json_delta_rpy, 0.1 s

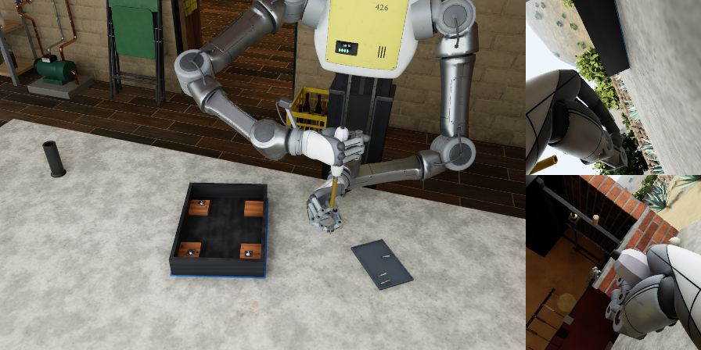R 558 81 337, -59 81 4, 81 59 3, 0, tips 23 66 114, 22 45 69, 6 44 69, -10 40 64. L 606 29 75, 84 48 -26, -51 86 -4, 0, tips 19 -45 122, 20 -56 123, 7 -47 71, -11 -46 62. Base. Camera 1455 127 863, -77 -25 -59, -32 95 0

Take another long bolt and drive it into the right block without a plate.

{"right": {"middle": {"middle_x": -1.2, "middle_y": 1.0, "middle_z": 0.1}}, "left": {"position": {"x": 0.2, "y": -0.5, "z": 3.5}, "rotation": {"roll": 0.3, "pitch": 0.1, "yaw": -2.0}}}
